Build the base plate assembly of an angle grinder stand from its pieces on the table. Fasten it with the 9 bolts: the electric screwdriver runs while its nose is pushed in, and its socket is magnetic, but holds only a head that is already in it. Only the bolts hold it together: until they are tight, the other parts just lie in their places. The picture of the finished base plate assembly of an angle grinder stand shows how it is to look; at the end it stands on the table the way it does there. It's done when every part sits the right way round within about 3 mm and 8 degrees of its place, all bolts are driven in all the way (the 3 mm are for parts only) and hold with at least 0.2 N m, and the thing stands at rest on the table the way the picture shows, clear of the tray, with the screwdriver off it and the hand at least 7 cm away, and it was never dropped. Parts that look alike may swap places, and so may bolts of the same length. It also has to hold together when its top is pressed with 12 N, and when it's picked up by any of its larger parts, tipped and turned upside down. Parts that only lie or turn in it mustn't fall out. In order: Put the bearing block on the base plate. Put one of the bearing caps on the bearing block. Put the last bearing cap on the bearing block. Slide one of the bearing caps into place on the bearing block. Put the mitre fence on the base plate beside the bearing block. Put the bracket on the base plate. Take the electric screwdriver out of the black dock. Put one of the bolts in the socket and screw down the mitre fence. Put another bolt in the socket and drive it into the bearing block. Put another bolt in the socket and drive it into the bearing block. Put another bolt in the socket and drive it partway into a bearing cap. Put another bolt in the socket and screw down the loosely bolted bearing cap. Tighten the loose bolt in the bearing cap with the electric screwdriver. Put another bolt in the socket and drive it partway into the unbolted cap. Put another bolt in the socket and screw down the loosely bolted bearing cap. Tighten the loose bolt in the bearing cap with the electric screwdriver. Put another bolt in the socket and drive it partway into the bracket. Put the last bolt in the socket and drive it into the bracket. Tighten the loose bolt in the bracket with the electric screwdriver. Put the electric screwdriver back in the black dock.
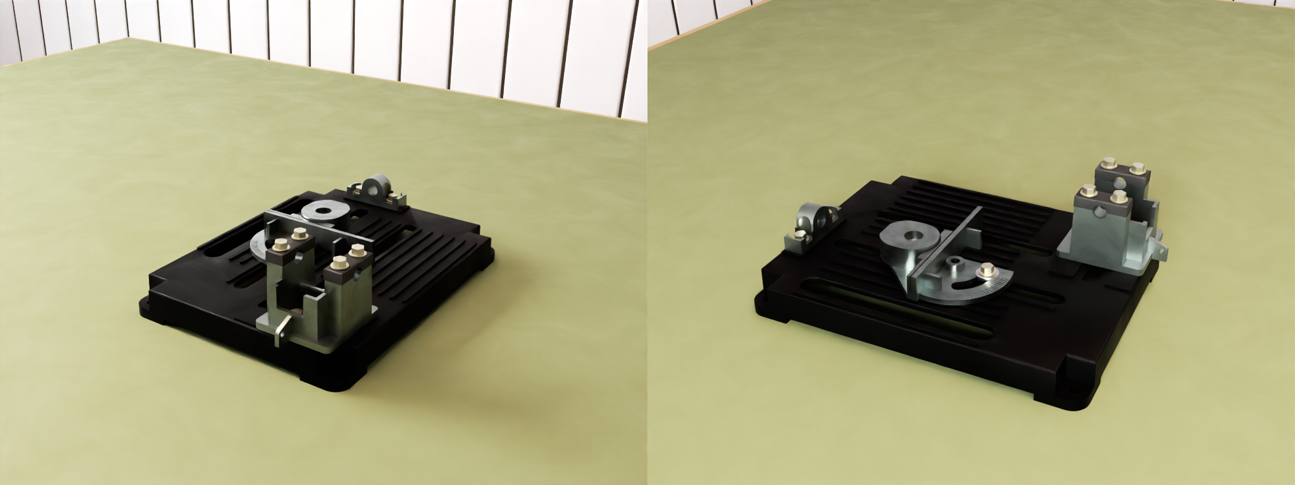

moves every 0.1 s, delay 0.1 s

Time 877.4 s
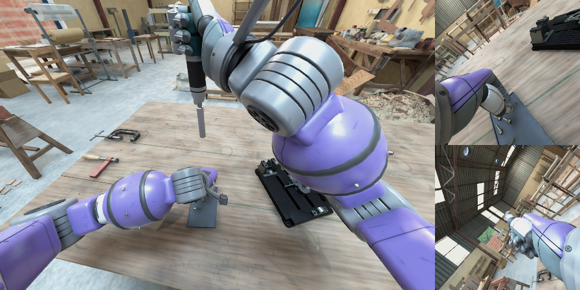C542 R475499321403486519520487597000t554600578i522535561m505532559r488529555e568564281 L494618321500600500476500403002t515465625i516441625m506456574r490460566e414580279 E510542

hold
L500500500
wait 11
Lt500503501i499495502
Lt500515502i499481503
Lt500532501i499466501
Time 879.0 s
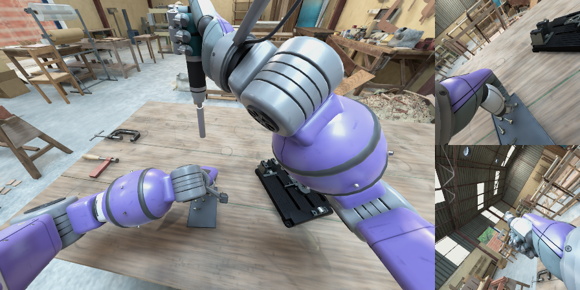C542 R475499321403486519520487597000t554600578i522535561m505532559r488529555e568564281 L494617321500600500476500403006t515467625i515437626m506456574r490460566e414580280 E510542

Lt500539498i499462497
Lt501531496i501473495
Lt500517497
hold
hold
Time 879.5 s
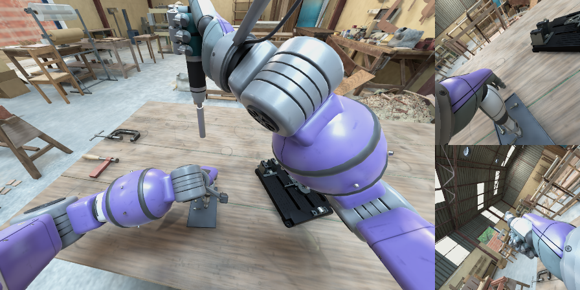C542 R475499321403486519520487597000t554600578i522535561m505532559r488529555e568564281 L494617321500600500476500403069t515511623i515398625m506456574r490460566e414580280 E510542

hold
Lt500495501i499501500
Lt500489501i499507500
Lt501486501i500510500
Lt500488497i500508499
Lt500489490i500509490
Lt501488483i501512483
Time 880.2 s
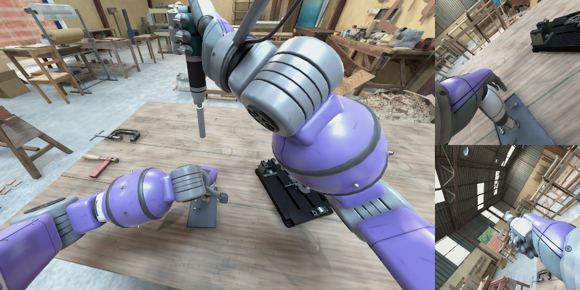C542 R475499321403486519520487597000t554600578i522535561m505532559r488529555e568564281 L494617321500600500476500403047t515495623i515410625m506456574r490460566e414580280 E510542

Lt501491486i501510484
Lt500490492i501509492
Lt500489497i501510498
Lt501490499i502511500
Lt501491500i501512500
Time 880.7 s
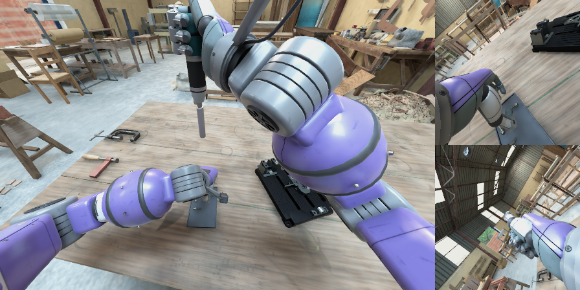C542 R475499321403486519520487597000t554600578i522535561m505532559r488529555e568564281 L494617321500600500476500403020t516477607i517429608m506456574r490460566e414580280 E510542

Lt501494500i501505500
Li501505500
Lt500495500i500503500
Lt500502499i501506498
Lt501493495i502513493m500500497r500500497
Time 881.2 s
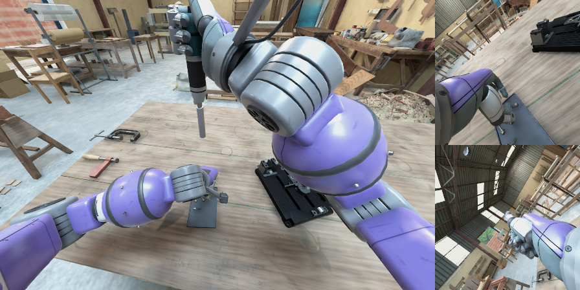C542 R475499321403486519520487597000t554600578i522535561m505532559r488529555e568564281 L494617321500600500476500403005t517468607i518439608m506456574r490460566e414580280 E510542

Lt502485491i504518489
Lt502484492i503513492m500500497r500500497
Lt499505504i498490506m500500503r500500502
Lt499504504r500500503
Lm500500502
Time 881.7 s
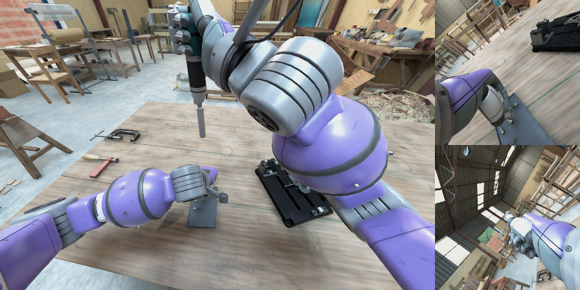C542 R475499321403486519520487597000t554600578i522535561m505532559r488529555e568564281 L494617321500600500476500403000t518463604i519446605m507456573r490460564e414580280 E510542

Lm500500501
hold
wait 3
L497502501500500498500
L493505502499499495500
L489508503498500491500
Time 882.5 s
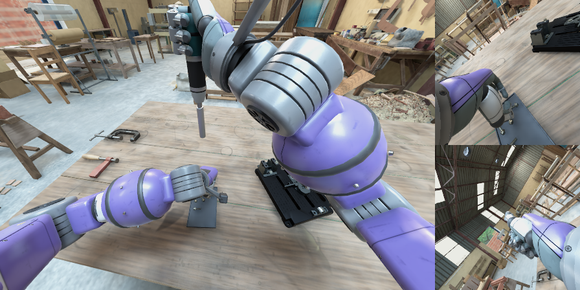C542 R475499321403486519520487597000t554600578i522535561m505532559r488529555e568564281 L494617321501600500476500403002t517465606i518440608m507456575r490460566e414580279 E510542

L486511503497500488500e473490485
L487509504497500489500
L490507503498500492500
L494504502499500495500
hold
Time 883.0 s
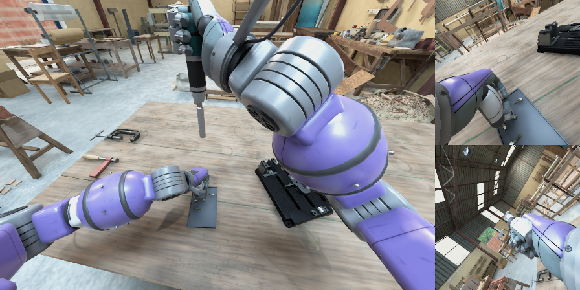C542 R475499321403486519520487597000t554600578i522535561m505532559r488529555e569564281 L488621323518598495476500403002t517465606i518440608m507456575r490460566e403576273 E510542

hold
hold
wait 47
L504501498500502500500
L510502497500505500500
L513504497500506501500
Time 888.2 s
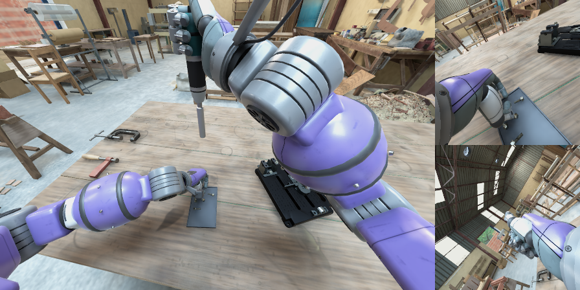C542 R475499321403486519520487597000t554600578i522535561m505532559r488529555e568564281 L488622323520598495475500403002t517465606i518440608m507456575r490460566e402576272 E510542

L512505497500506500500
L508507498
L503508499
L501506499
hold
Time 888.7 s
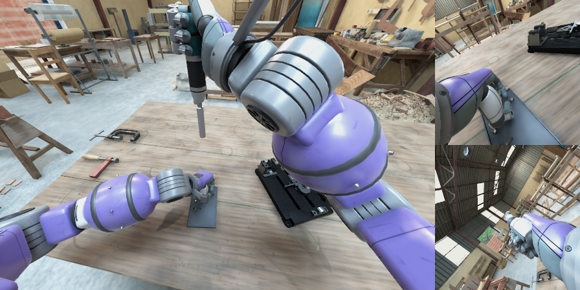C542 R475499321403486519520487597000t554600578i522535561m505532559r488529555e568564281 L493625322519598493467500405002t517465606i518440608m507456575r490460566e405578273 E510542

L500501500
hold
hold
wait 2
L501501500500501501500
L501502500
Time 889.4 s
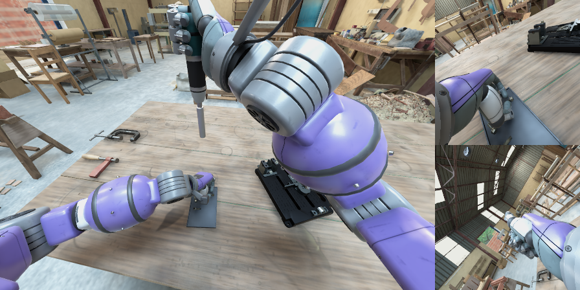C542 R475499321403486519520487597000t554600578i522535561m505532559r488529555e568564281 L493626322519598493467500406002t517465606i518440608m507456575r490460566e405578273 E510542

L500502500
L500502500
L500502500
hold
L500501500
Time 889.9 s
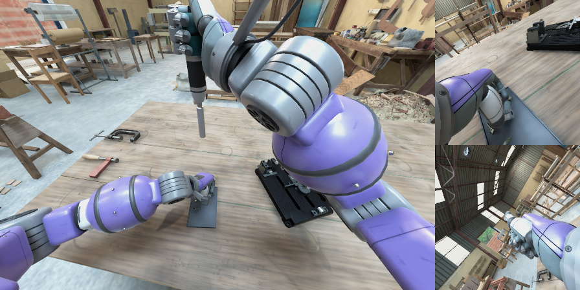C542 R475499321403486519520487597000t554600578i522535561m505532559r488529555e569564281 L494627322519598493467500406002t517465606i518440608m507456575r490460566e406579273 E510542

L500502500
L500502499
L500500500
hold
hold
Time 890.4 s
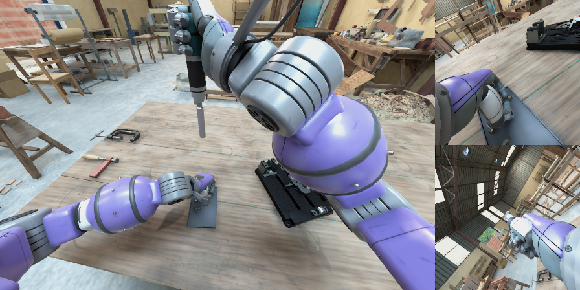C542 R475499321403486519520487597000t554600578i522535561m505532559r488529555e568564281 L494627322519598493467500406002t517465606i518441608m507456575r490460566e406579273 E510542

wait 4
Lt500499500i500501500
L500500499t500498499i500502499m500500499
Lt501495498i501504498m500500497r500500498
Lt501494497i501505497r500500497
Lm500500497r500500497
Lt500497499i500503499m500500497r500500497
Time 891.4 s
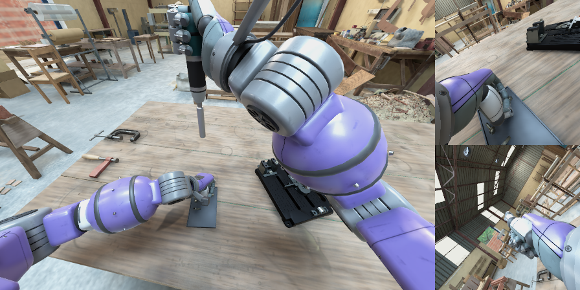C542 R475499321403486519520487597000t554600578i522535561m505532559r488529555e568564281 L494627321519598493467500406000t518461604i519445606m507456572r490460563e406579273 E510542

Lm500500497r500500497
Lt500497499m500500497r500500497
Lt500496499i501504499m500500497r500499497
Lm500500497r500499497
Li501505498m500500497
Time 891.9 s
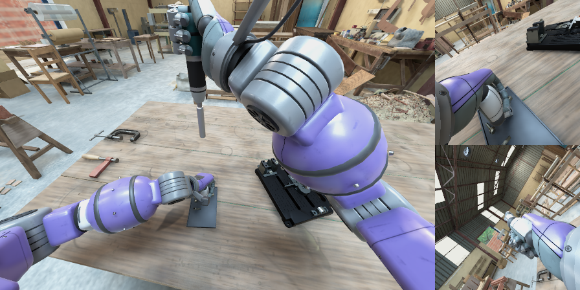C542 R475499321403486519520487597000t554600578i522535561m505532559r488529555e568564281 L494627321519598493467500406000t518460605i519445607m507456567r490459559e406579273 E510542

Lt500495498m500500497r500499498
hold
Lm500499498r500499499
Lr500499499
hold
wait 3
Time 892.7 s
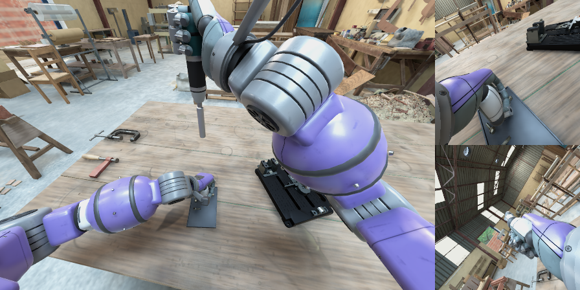C542 R475499321403486519520487597000t554600578i522535561m505532559r488529555e568564281 L494627321519598493467500406000t518460605i519445607m507455563r490457556e406579273 E510542

L500499500t501496498
L500496500
L500492500t500497499i500504498
L500489500
L500488500
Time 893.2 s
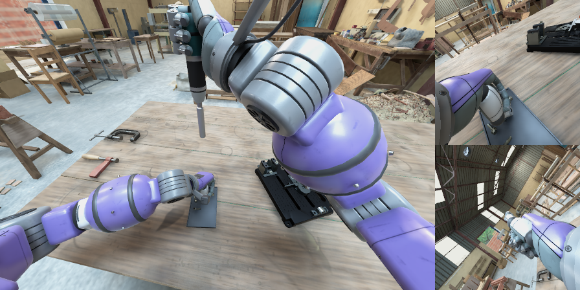C542 R475499321403486519520487597000t554600578i522535561m505532559r488529555e568564281 L494625321519598493467500406000t518460606i519445607m507455563r490457556e405578273 E510542

L501487500
L501490500
L500494500
hold
L500500500
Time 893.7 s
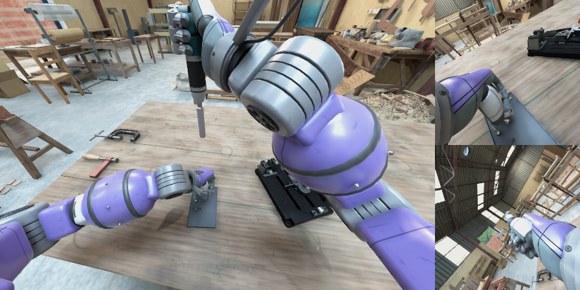C542 R475499321403486519520487597000t554600578i522535561m505532559r488529555e568564281 L494620321519598493467500406000t518460606i519445607m507455563r490457556e405577275 E510542

Li501503498m500500501r500500501
hold
hold
hold
hold
hold
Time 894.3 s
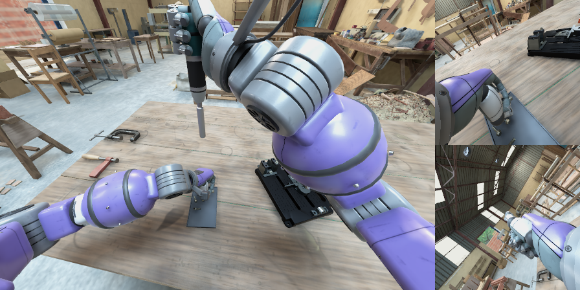C542 R475499321403486519520487597000t554600578i522535561m505532559r488529555e568564281 L494620321519598493467500406000t518460606i519445607m507455564r490457556e405577275 E510542

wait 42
L500499499500500499500
L503496497497501497500
L507493494493501495500
L511488492489501493500
L514484490487502490500
L516481489486503488500
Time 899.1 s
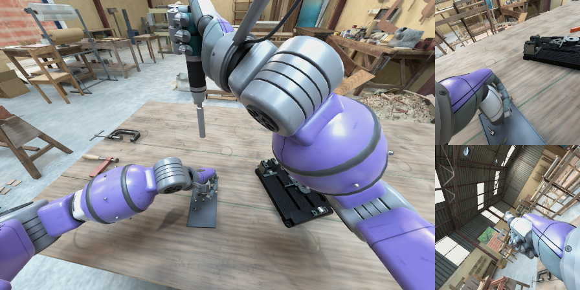C542 R475499321403486519520487597000t554600578i522535561m505532559r488529555e568564281 L498616318527594481465492407000t518460606i519445607m507455564r490457556e405576276 E510542

L516482490486503487500
L515481491487502486500
L513481492488502486500
L511482493489502485500t501498499
L509482494489501484500
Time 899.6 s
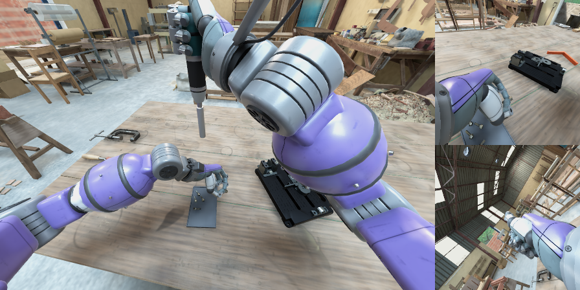C542 R475499321403486519520487597000t554600578i522535561m505532559r488529555e568564281 L506605312547578459457479412000t518460606i519445607m507455564r490457556e406575277 E510542

L507481495489501484500
L505481496490501483500t500497499i500504498e494499494
L503482497491500483500
L501482500492499483500
L500483501493499482500
